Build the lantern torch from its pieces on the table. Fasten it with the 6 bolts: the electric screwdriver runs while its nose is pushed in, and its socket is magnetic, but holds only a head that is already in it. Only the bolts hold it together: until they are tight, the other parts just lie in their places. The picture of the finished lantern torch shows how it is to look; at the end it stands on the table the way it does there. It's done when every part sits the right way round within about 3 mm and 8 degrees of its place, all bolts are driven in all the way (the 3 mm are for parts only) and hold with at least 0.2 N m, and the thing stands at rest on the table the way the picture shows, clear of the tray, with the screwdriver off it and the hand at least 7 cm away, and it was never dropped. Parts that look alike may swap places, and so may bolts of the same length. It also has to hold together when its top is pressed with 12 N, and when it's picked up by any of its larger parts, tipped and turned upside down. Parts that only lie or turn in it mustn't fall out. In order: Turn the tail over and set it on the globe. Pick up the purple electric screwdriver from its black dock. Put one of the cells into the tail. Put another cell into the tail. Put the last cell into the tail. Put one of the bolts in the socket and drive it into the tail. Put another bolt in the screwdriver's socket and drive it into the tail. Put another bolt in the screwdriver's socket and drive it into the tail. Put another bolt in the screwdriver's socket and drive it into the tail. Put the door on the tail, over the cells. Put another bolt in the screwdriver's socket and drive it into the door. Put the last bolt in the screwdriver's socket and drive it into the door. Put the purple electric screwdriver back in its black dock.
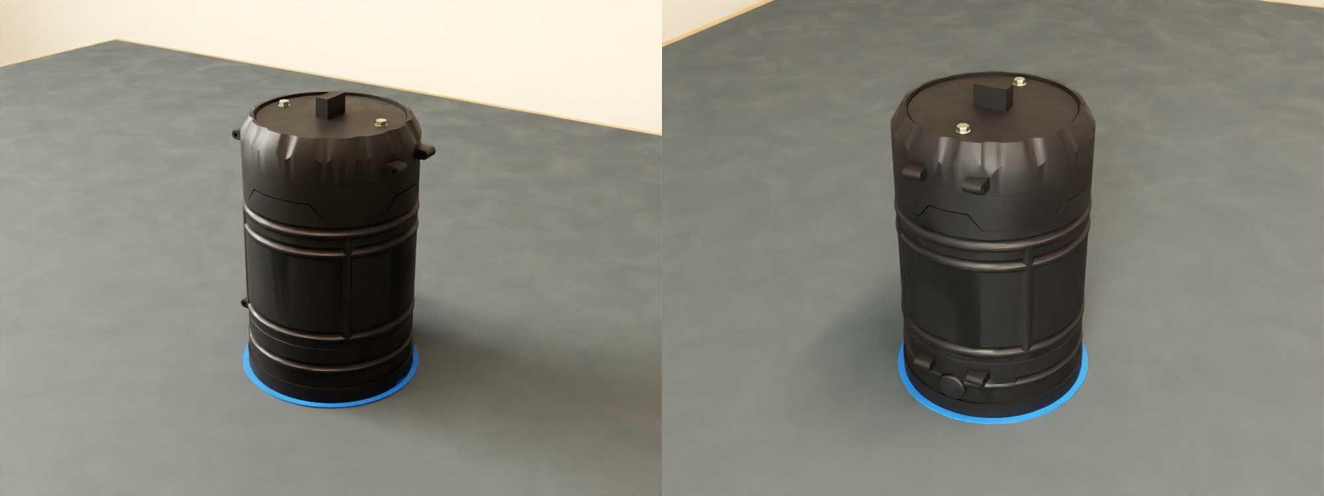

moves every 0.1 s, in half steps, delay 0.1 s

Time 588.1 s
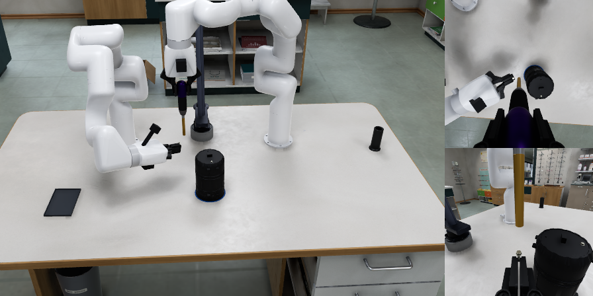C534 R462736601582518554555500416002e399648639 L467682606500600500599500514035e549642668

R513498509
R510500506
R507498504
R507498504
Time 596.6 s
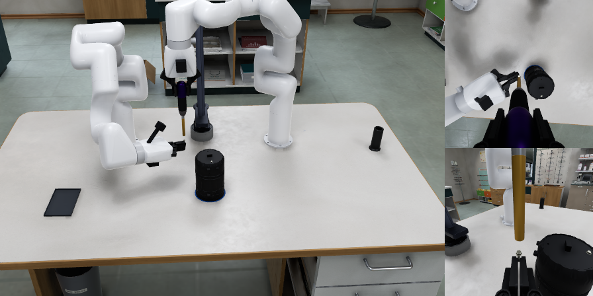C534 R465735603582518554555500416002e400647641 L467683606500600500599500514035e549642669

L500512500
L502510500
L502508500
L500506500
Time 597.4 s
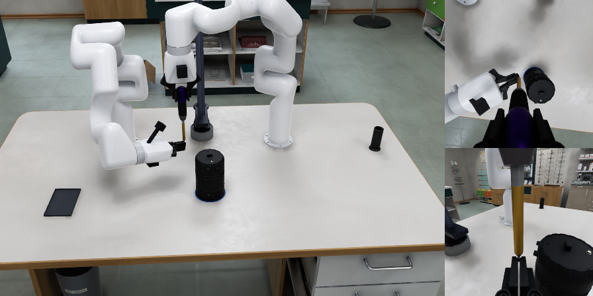C534 R465736603582518554555500416002e400647641 L467687606500600500595500532035e549642669

L500500498500414500500
L498500499500406500500
L498500499500404500500
R500498500 L500500498500406500500
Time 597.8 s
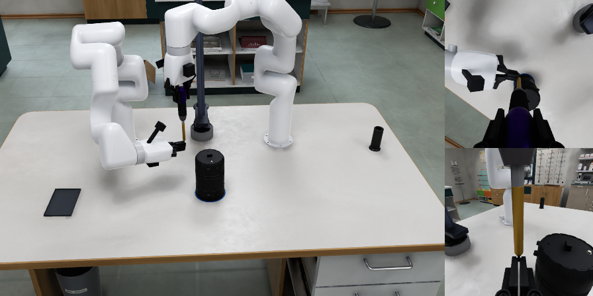C534 R465736603582518554555500416002e400647641 L466687605500600500554500584035e549642669

L500498498500408500500
L500498500500416500500
L500498500500430500500
L500500500500458500500
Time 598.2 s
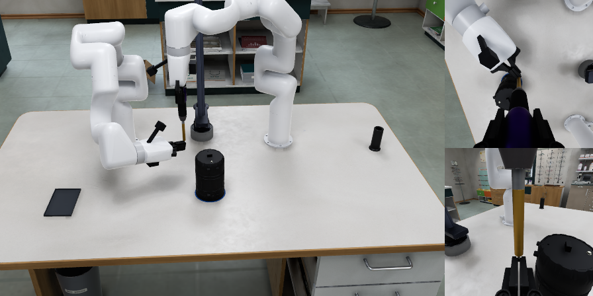C534 R465735603582518554555500416002e400647641 L466687605500600500497500600035e549642669

hold
hold
hold
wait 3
L500500500500498500500
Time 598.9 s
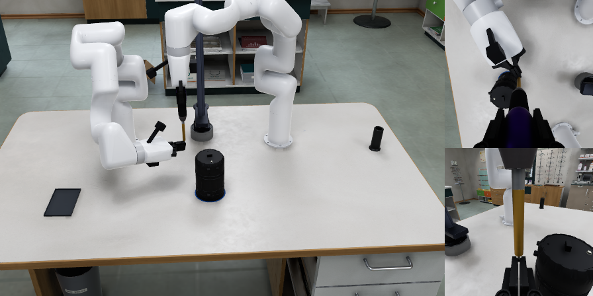C534 R465735603582518554555500416002e400647641 L466687605500600500490500600035e549642669

hold
hold
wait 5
R500500500500500500514
R500500500500500500503
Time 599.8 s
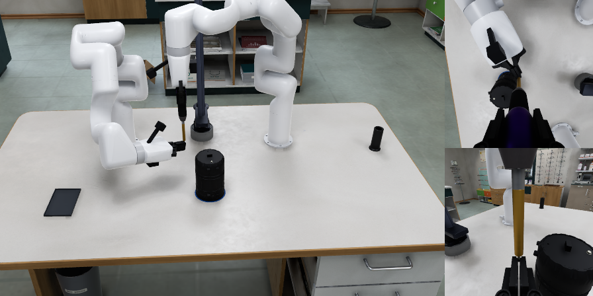C534 R465735603582518554555500416003e400647641 L466688605500600500489500599035e549642669

hold
hold
hold
hold
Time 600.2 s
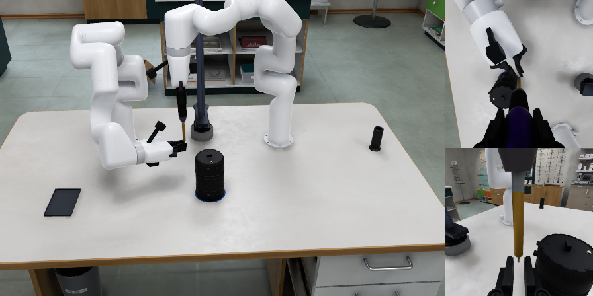C534 R465735603582518554555500416008e400647641 L466688605500600500489500599035e549642669

hold
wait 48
R495500497 L500492500
R486498491 L500480500
R471494480 L508468498
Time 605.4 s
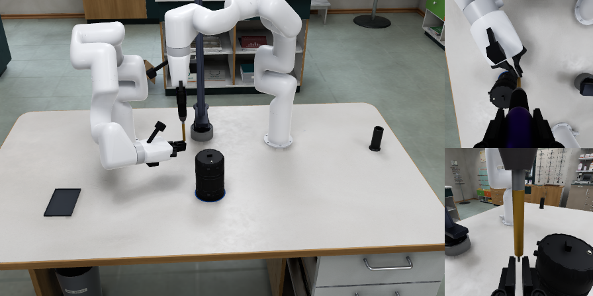C534 R464735603582518554555500417008e400647640 L466687605500600500489500599035e549642669

R458488471 L526462496
R443484466 L549468490
R429478468 L569486486
R419472470 L575506488
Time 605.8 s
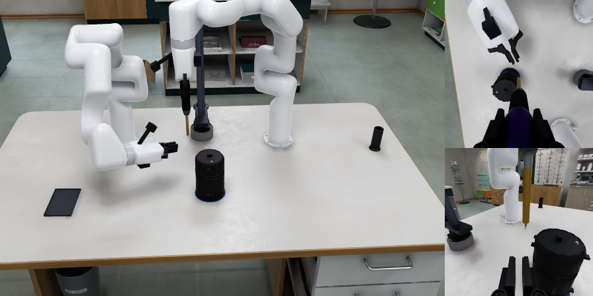C534 R454733597582518554555500416008e397648639 L473680604500600499489501599035e552641673

R417470479 L568514490
R427470489 L546516495
R440476492 L530522497
R455480492 L518526498
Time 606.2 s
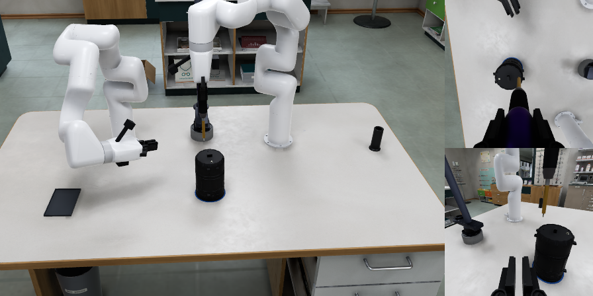C534 R437726593582519553554500416008e393648639 L486684602500600500489500599035e557640679

R464486494 L506522499
R470486495 L500518500
R476490495e502504493 L500514500
R481492496 L500512500
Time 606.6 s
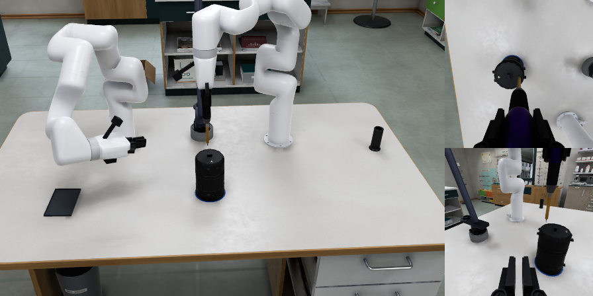C534 R429723592582519554555500416008e392648638 L487689602500600500489500599035e557640681

R487494497 L500508500
R491494498 L500506500
R491496498 L500504500
R493498498
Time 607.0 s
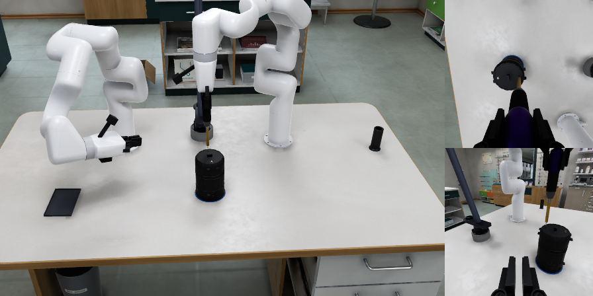C534 R427722591582518554555500416008e392648638 L487691602500600500489500599035e557640681

R493498498
hold
hold
hold
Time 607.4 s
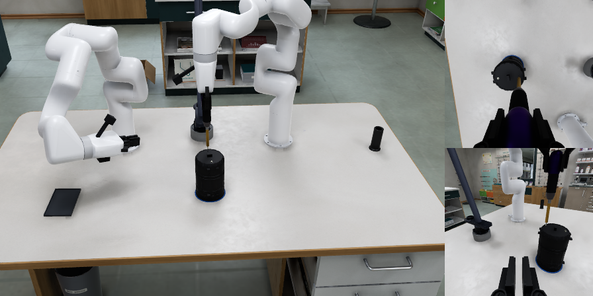C534 R426722591582518554555500416008e391649638 L487691602500600500489500599035e557640681

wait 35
L500500500
L500504502
L500508502
L500510500
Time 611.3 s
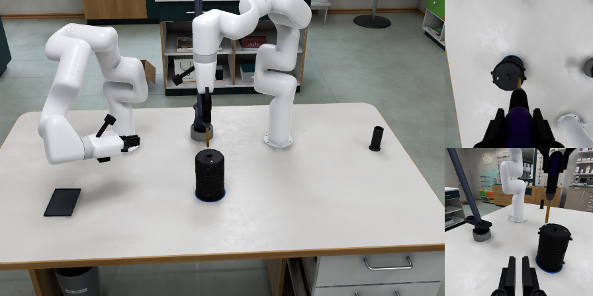C534 R426722591582518554555500416008e391649638 L487692602500600500489500599035e558640681

L500510500
L500506500
L500502500
L500500498
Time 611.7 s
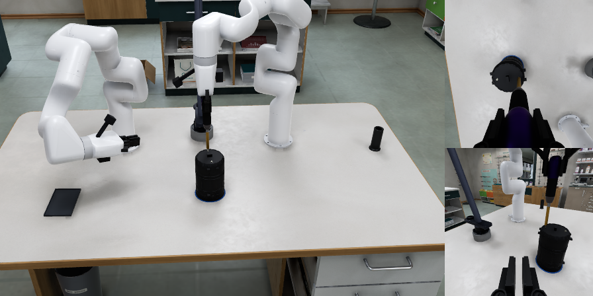C534 R426722591582518554555500416008e391649638 L487694602500600500489500599035e558640681

L501502498
hold
L502500501
L500500502
